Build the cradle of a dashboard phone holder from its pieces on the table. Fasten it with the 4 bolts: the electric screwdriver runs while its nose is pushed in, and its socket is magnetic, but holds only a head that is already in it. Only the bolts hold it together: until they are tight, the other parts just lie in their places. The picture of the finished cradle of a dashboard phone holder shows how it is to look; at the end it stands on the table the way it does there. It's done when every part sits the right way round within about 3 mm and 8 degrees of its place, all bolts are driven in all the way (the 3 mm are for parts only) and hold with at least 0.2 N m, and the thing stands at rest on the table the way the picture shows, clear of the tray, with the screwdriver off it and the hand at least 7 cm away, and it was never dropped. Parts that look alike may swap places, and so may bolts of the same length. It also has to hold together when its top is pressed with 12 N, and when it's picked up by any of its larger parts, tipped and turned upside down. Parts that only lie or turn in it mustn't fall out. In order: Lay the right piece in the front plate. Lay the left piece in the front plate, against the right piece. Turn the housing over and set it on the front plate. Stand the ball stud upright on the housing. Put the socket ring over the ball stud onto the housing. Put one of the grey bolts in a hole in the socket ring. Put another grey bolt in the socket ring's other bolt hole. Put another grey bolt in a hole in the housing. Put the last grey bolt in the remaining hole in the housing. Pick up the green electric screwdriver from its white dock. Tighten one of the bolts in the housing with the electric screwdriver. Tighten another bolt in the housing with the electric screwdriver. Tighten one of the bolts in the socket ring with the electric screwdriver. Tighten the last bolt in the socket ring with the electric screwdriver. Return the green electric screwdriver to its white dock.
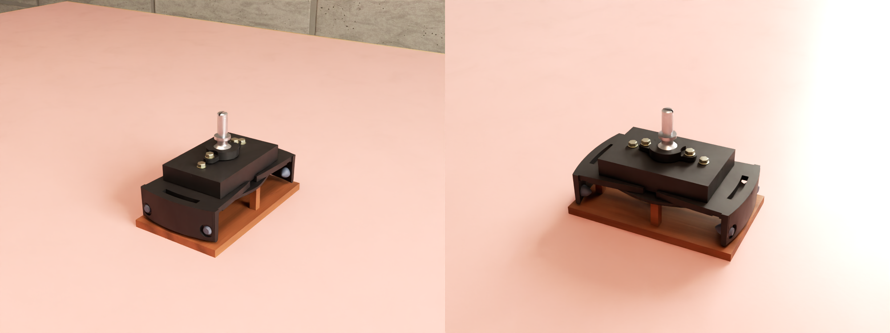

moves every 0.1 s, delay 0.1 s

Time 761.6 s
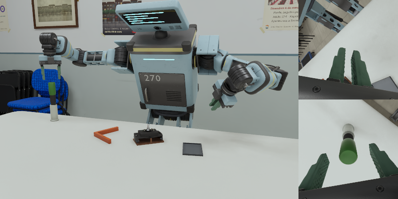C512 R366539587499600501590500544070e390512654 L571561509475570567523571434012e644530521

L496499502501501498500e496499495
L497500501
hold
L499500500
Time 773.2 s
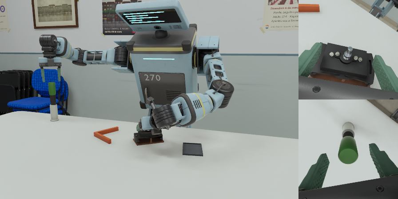C512 R367543584499600501590500545070e390511654 L501582502475547585596500528088e577544499

R500521497 L498505503
R498523499 L499505502
R498521500 L500505501
R500515500 L500504500
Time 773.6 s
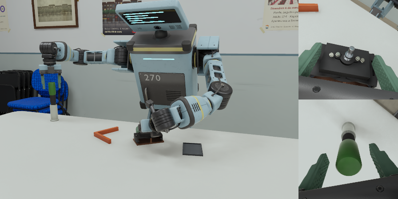C512 R367553583500600501590500544070e391511655 L501585503475545586596500527088e576545500

R501509500
L500501500
R500501500
hold
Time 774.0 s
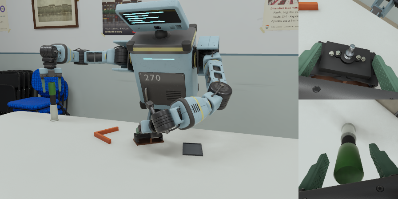C512 R367556583499600501590500544070e391511656 L501585503475546586596500528088e576546500

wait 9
R500500500500500500460 L500500500500500500477
R500500500500500500460
R500500500500500500460
R500500500500500500460
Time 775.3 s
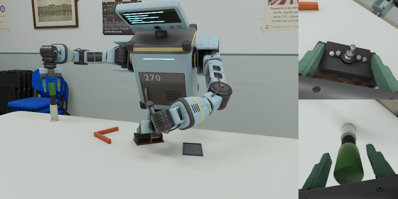C512 R367556583499600501590500544046e391511656 L501585503475546586596500528080e576546500

R500500500500500500461
hold
hold
hold
